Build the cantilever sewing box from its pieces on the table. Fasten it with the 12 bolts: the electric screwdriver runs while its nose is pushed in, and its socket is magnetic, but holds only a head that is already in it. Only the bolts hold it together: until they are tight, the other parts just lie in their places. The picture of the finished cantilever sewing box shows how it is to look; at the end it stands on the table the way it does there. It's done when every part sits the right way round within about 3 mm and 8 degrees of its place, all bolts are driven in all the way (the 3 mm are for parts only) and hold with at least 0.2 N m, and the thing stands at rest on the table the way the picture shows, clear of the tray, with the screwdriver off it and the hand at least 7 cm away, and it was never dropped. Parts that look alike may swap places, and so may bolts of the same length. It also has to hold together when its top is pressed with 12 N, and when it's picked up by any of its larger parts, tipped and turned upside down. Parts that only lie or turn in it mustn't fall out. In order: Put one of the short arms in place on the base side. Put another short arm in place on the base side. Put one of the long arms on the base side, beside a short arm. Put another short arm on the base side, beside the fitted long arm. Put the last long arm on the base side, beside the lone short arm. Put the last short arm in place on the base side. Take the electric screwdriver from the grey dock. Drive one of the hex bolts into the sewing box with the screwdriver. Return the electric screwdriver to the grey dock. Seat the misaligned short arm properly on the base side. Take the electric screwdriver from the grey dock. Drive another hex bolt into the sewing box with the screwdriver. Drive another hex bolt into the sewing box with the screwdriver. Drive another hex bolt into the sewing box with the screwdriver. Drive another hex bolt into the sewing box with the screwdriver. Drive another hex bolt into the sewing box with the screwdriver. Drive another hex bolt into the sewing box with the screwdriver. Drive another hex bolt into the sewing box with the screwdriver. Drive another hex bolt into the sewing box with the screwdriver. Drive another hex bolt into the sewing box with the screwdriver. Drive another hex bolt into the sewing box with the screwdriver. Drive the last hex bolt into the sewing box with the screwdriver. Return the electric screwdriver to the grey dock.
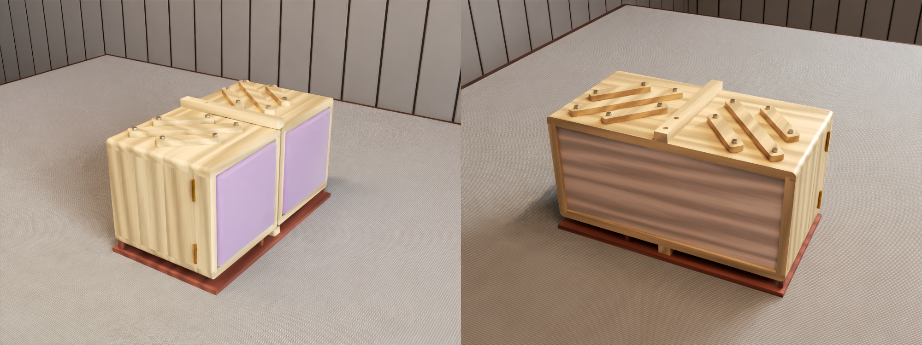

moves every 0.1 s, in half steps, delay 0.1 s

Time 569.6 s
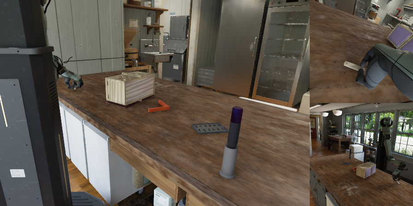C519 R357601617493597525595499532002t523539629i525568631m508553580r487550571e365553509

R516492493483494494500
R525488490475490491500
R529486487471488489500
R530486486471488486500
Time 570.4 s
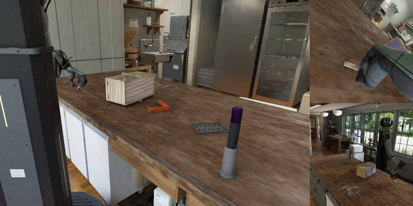C519 R368597611506599489589500546002t523539629i525568631m508553580r487550571e366548518

R527488486471488482500
R526488485473488483500
R526488485473488483500
R527488486474488481500
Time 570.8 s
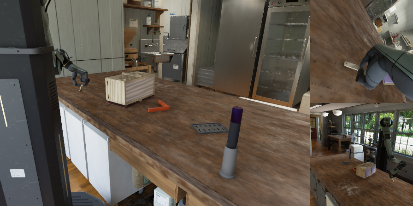C519 R374594607520593469584499554002t523539629i525568631m508553580r487550571e365544523

R526490485474488481500
R524492484474488481500
R525490487475488480500
R525492487476488478500
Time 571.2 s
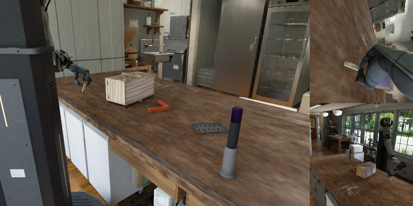C519 R381591603536581454579500562002t523539629i525568631m508553580r487550571e364541526

R526492485476488478500
R526492485476488478500
R527492484476488478500
R528492482477488476500
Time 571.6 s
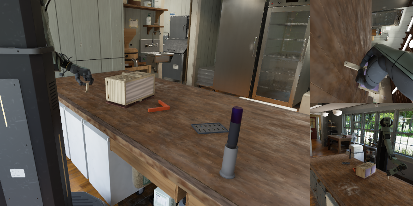C519 R387588600553564444573499569002t523539629i525568631m508553580r487550571e363540527

R527492479477488476500
R526494481477488476500
R528494482480488476500
R528494482480488476500
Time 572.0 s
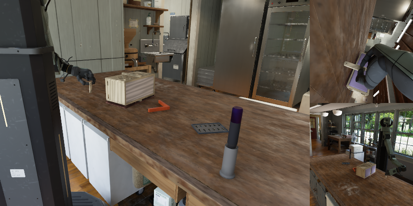C519 R394586596568543440566500575002t523539629i525568631m508553580r487550571e363541526

R525500483482488477500
R518508486487490480500
R504522498493494489500
R490532508498498499500
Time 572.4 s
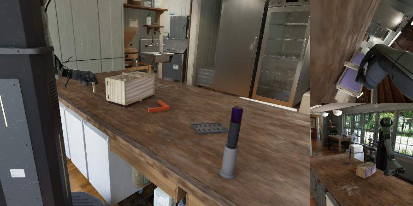C519 R400585592579522442559499580002t523539629i525568631m508553580r487550571e364544522

R478528517505500510500
R470520521513500520500
R471516520519500526500
R476520516521500527500
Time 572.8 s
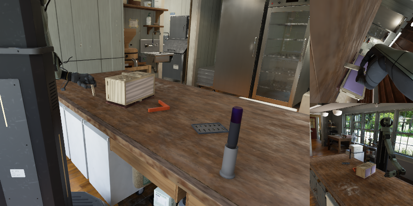C519 R395591596578529444559500581002t522539629i525568631m508553580r487550571e361540526

R480524513521500527500
R483528513520500529500
R485532512520500529500
R487534509519500526500
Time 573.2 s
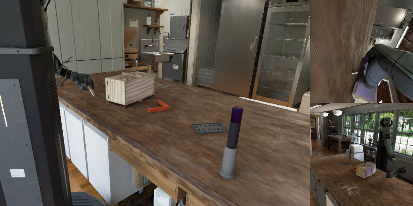C519 R390597599569552450559500581002t523539629i525568631m508553580r487550571e362543523

R491530506517500522500t500503499i500497499
R495522504513500517500
R498510503508500510500
Rt499501500i500499500
